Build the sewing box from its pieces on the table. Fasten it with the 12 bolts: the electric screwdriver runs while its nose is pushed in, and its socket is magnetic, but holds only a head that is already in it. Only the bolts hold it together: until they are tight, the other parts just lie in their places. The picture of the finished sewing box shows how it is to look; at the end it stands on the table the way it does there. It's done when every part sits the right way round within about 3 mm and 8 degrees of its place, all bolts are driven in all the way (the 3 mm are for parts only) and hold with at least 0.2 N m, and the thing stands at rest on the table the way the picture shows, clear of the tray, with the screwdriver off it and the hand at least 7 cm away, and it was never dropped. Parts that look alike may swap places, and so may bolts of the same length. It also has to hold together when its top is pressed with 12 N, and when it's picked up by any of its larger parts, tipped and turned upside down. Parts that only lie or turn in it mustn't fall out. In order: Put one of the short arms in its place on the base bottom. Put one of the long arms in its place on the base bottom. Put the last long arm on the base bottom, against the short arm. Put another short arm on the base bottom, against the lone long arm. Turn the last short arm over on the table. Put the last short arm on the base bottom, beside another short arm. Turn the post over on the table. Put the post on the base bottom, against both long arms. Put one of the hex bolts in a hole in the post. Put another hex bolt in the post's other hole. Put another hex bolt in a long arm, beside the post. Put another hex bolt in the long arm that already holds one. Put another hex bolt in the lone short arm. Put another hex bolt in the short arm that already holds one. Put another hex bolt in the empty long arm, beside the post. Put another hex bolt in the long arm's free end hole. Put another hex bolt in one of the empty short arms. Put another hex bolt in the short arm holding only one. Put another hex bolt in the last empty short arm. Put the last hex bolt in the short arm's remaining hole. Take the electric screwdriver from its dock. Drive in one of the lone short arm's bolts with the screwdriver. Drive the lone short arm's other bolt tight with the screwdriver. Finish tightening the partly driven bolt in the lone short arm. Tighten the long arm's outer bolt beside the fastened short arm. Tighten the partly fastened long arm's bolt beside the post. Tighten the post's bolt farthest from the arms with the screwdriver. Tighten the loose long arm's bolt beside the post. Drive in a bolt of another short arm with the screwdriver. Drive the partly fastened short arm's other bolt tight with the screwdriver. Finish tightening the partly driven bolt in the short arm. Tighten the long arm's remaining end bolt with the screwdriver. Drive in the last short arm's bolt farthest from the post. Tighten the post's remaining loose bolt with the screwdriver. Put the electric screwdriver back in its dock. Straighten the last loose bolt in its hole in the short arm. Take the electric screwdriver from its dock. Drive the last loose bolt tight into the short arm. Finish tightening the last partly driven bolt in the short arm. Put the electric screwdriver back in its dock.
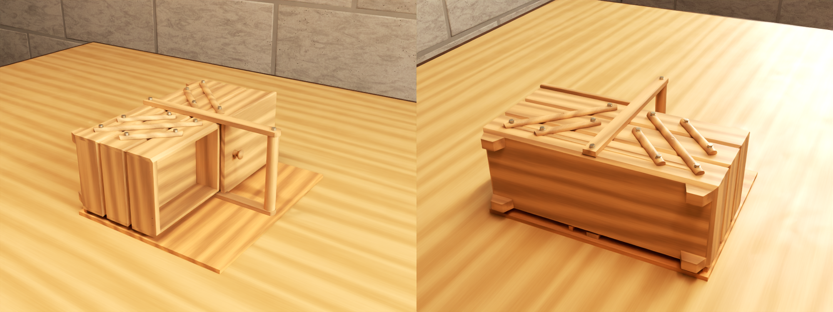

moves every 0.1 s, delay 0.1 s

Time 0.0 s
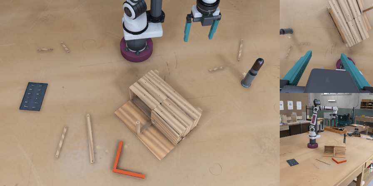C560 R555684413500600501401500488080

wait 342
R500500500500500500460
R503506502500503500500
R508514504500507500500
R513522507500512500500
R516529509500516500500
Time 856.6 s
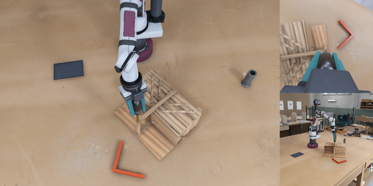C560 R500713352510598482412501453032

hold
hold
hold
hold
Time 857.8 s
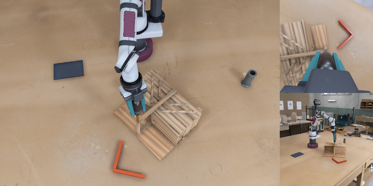C560 R500714352510598482412500453032

hold
hold
hold
R500504500
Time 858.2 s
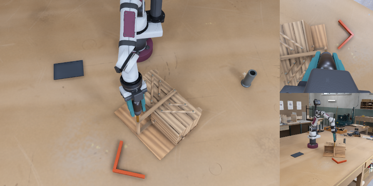C560 R500714352510598482412500453032

R500505500
R500506500
hold
R500506500
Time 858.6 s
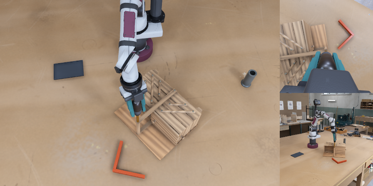C560 R500714352510598482412500453032

hold
R500507500
hold
hold
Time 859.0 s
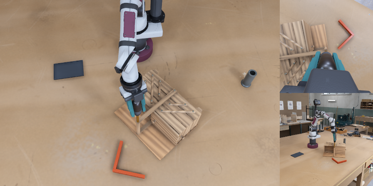C560 R500714352511598482412501452032

hold
hold
hold
R500506500
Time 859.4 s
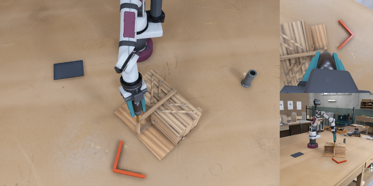C560 R500714352510598482412500453032

hold
hold
hold
hold
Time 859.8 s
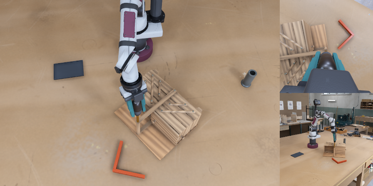C560 R500714352510598482412500453032

hold
hold
hold
hold
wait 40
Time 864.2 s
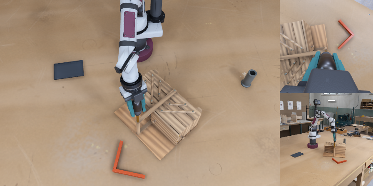C560 R500714352510598482412500453032

hold
hold
hold
hold
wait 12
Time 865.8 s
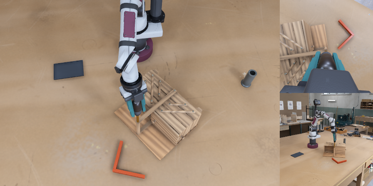C560 R500714352510598482412500453032

hold
hold
hold
hold
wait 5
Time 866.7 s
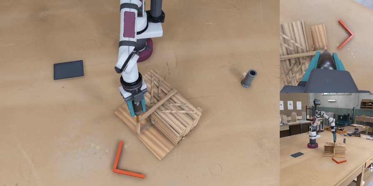C560 R500714352510598482412500453032

hold
hold
hold
hold
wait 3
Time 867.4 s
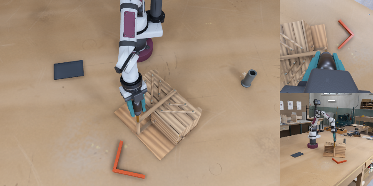C560 R500714352510598482412500453032

hold
hold
hold
hold
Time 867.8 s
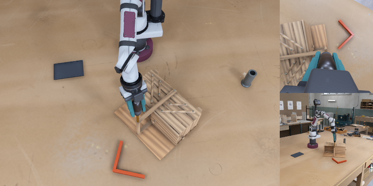C560 R500714352510598482412500453032

hold
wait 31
R500501500
R500487500
R503479505501500500500
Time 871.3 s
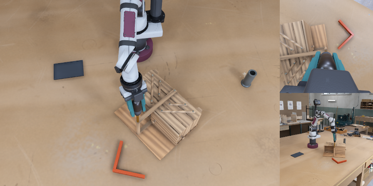C560 R500712352510598482412501453032

R511485515502500499500
R518495526504500499500
R525500537507500499500
R527502540508500498500
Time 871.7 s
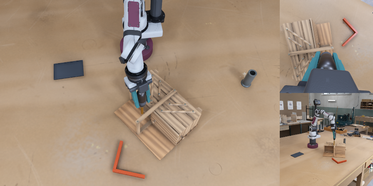C560 R507709363511599487412504453032

R522505531506500498500
R514506519504499499500
R506503509
R501500502501500499500
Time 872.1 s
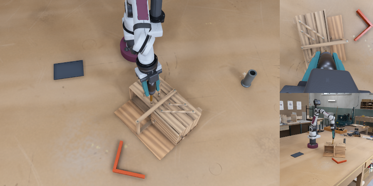C560 R513711372512599493412508453032

hold
hold
hold
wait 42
R500501501
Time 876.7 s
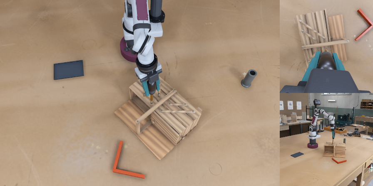C560 R513711372513599493412508453032

R500503501
R501504501
R501504501
R500504500
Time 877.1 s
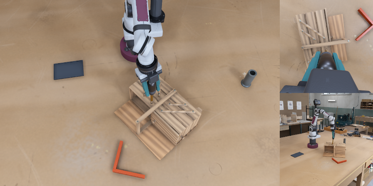C560 R513712373513599493412508453032

R500504500
R500504500
hold
hold
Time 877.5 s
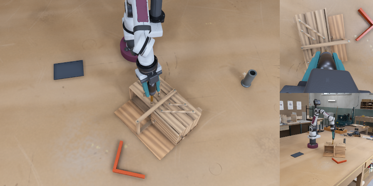C560 R513713372513599493412508453032

R500502501
R500503501
hold
R500503501
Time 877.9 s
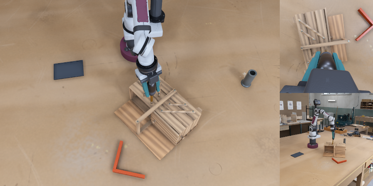C560 R513713372513599493412508453032

hold
R501503501
hold
R500503500
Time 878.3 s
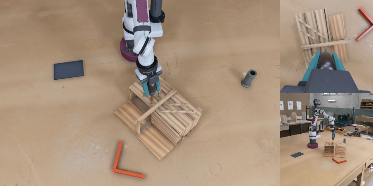C560 R513714373513599493412508453032

hold
R500503500
hold
R500503501
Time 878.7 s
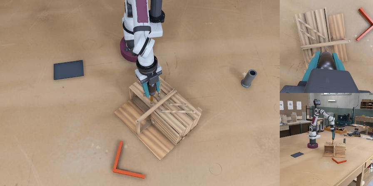C560 R513714373513599493412508453032

hold
R500503500
hold
R500504500
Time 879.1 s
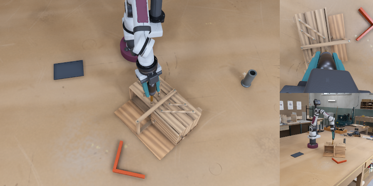C560 R513714373513599493412508453032

hold
hold
hold
hold
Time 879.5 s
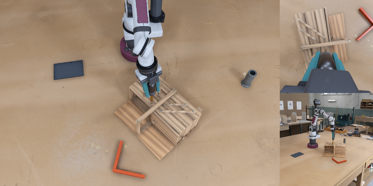C560 R513714373513599493412509453032

hold
hold
hold
hold
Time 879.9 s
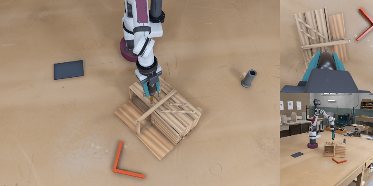C560 R513714373513599493412509453032

hold
hold
R500502501
R501503502498500501500
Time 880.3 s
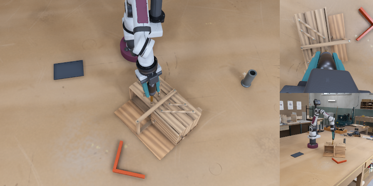C560 R513714373513599493412508453032

R501504504496500501500
R501504505495500501500
R501504505494500501500
R502504504495500502500
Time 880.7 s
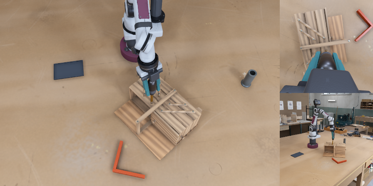C560 R514715374512598486412504453032

R502504504496500501500
hold
R500505501500500500500
hold
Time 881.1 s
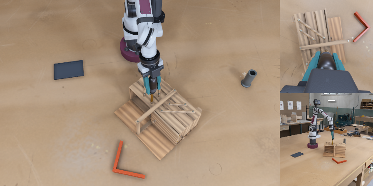C560 R514715376510598481412500453032

hold
R500505500
hold
hold
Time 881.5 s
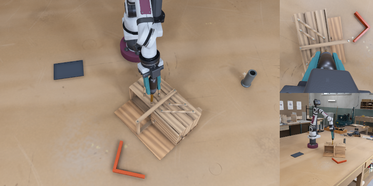C560 R514715376510598481412500453032

hold
R500505500
hold
hold
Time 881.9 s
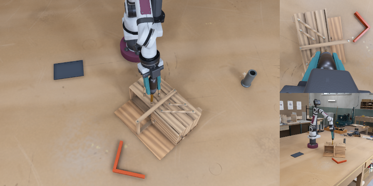C560 R514715376510598482412500453032

hold
hold
hold
hold
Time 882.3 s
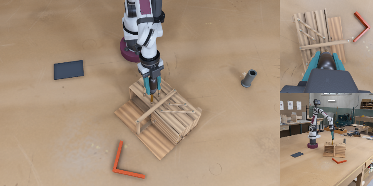C560 R514715376510598482412500453032

hold
hold
hold
hold
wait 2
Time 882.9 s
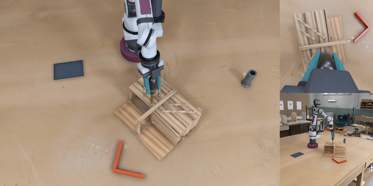C560 R514715376510598482412500453032

hold
hold
hold
hold
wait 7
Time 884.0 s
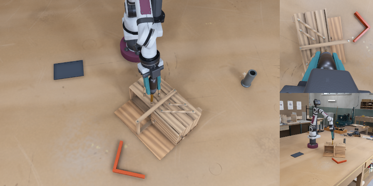C560 R514715376510598482412500453032

hold
hold
hold
hold
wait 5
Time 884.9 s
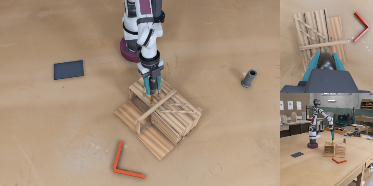C560 R514715376510598482412500453032

hold
hold
hold
hold
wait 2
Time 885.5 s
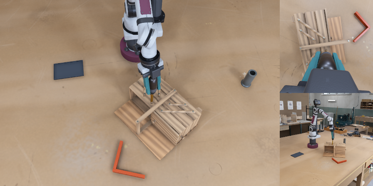C560 R514715376510598482412500453032

hold
R500501501
R500487500
R498476502
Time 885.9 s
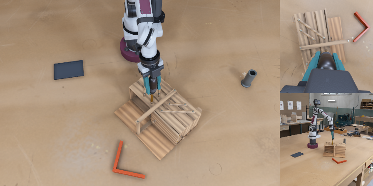C560 R514713376510598482412500453032

R490482511
R483495518
R483503519
R486506515
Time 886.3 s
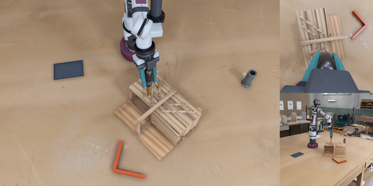C560 R509709381510598481412500453032

R493504509
R498501503
hold
hold
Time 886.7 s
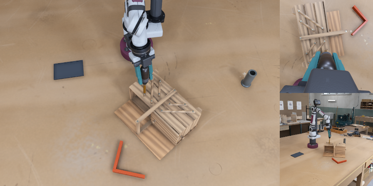C560 R507710384510598482412500453032

hold
hold
hold
hold
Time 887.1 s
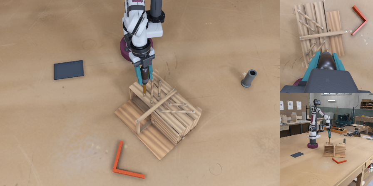C560 R507710384510598482412500453032

hold
hold
hold
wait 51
R498500503497500498500
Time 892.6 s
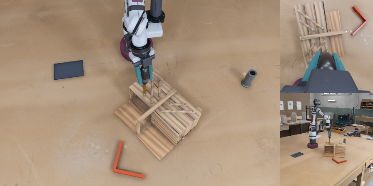C560 R507710384510598482412500453032

R495501507492500494500
R494501508492500494500
R496500505496500498500
R499500502499500500500
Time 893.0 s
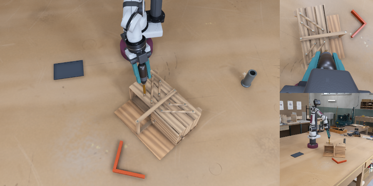C560 R505711386517595472412502453032

hold
R500499500
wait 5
R500500500
R500502500
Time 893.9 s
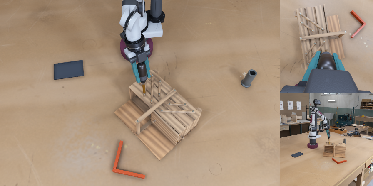C560 R505711386516595472412501453032

R500503499
R500503499
R500503500
R500504500
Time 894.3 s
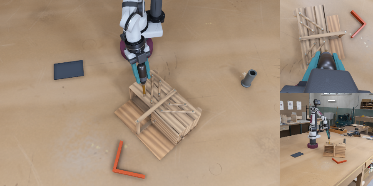C560 R505712386517595472412501453032

hold
hold
hold
R501503501
